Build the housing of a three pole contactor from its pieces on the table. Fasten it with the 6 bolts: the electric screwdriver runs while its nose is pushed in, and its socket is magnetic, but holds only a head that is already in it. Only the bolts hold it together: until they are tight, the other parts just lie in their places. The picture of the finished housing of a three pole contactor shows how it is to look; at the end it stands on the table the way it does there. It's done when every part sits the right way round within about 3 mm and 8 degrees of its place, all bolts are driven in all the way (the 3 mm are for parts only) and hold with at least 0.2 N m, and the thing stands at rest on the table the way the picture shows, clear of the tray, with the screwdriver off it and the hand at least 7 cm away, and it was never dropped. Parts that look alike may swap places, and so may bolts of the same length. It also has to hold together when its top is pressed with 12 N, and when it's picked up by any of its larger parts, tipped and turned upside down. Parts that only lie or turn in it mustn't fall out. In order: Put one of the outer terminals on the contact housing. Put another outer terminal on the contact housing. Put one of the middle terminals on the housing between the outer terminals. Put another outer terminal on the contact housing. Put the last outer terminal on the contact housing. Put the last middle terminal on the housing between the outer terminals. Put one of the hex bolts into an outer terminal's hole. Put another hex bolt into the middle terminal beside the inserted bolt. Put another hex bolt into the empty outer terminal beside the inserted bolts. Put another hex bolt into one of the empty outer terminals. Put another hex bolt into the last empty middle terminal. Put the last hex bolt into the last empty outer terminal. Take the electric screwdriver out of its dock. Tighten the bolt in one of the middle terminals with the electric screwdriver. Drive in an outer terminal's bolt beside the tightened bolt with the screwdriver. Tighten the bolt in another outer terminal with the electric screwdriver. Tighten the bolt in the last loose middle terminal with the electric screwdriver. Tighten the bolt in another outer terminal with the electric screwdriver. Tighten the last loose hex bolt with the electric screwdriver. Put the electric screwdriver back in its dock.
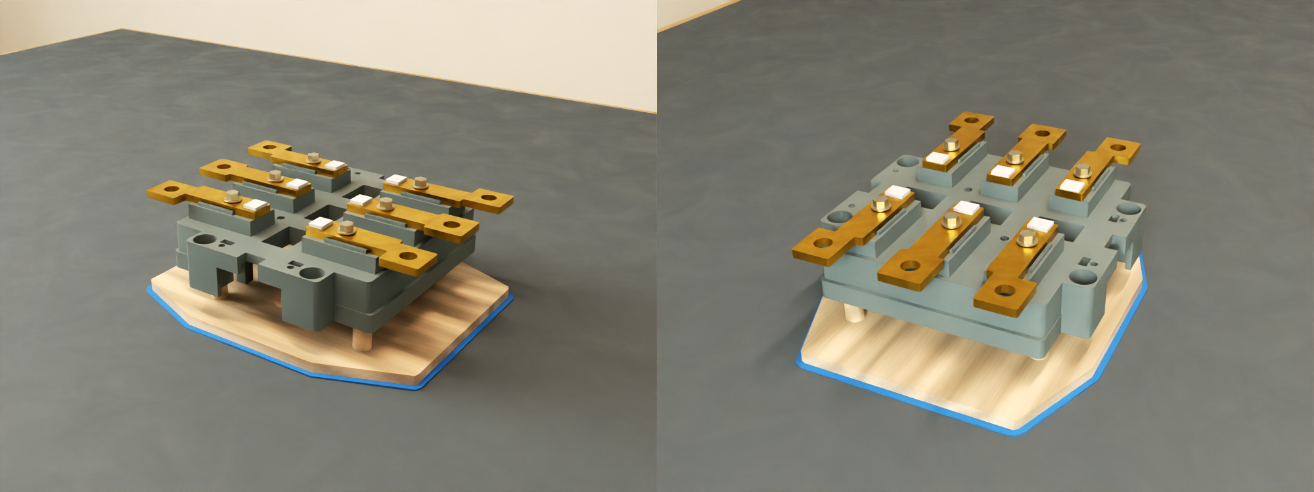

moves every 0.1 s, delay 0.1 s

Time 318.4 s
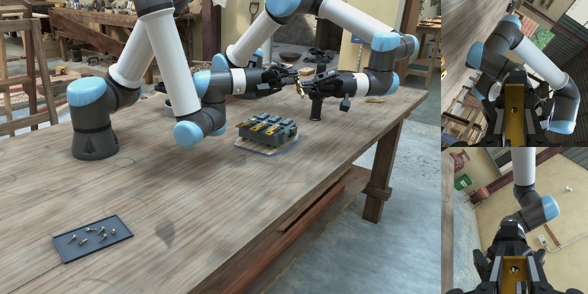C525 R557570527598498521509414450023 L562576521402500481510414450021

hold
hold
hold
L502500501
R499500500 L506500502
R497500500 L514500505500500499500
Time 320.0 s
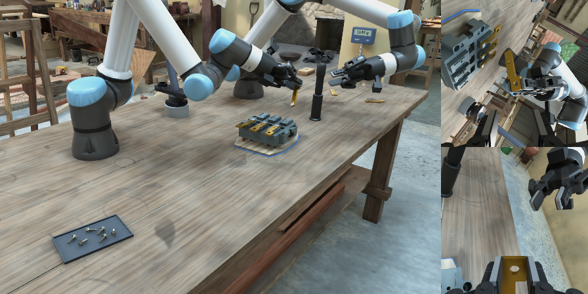C525 R562580541582554517551445434023 L596575548404522481491416447035

R505524520495501534500 L536505538505498488500
R505524518494500534500 L536506537506497487500
R504524516492499532500 L536507536506497487500
R502525513491497530500 L536508536507496487500
R501526511491496527500 L535510536507496488500
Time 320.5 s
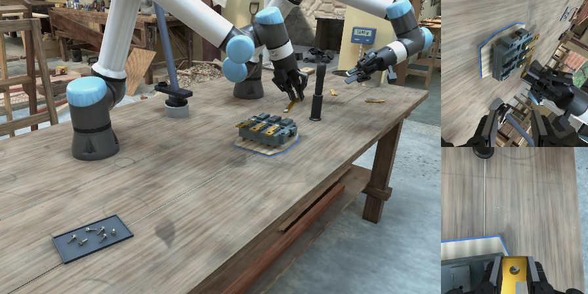C525 R566594551535593510574479436023 L616579568413544479477424439035

R501525508492497522500 L535510537507495487500
R500521504494498515500 L535512537508494487500
R500514501497498507500 L535510538508494487500
R500509500499499503500 L535510540509493487500
L534509539509492487500
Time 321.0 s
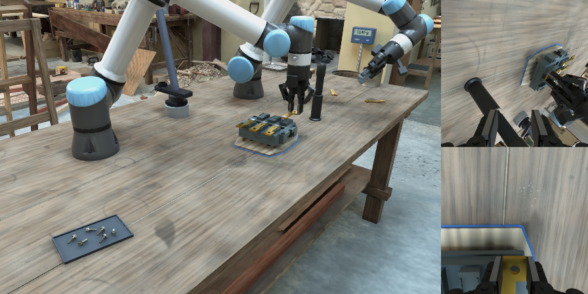C525 R566606555501600500581499441023 L637586590429566477468441426035

R500502500 L533510539509492487500
L533510539509492487500
L533510540509491487500
L531511540509490488500
L531513541509489487500
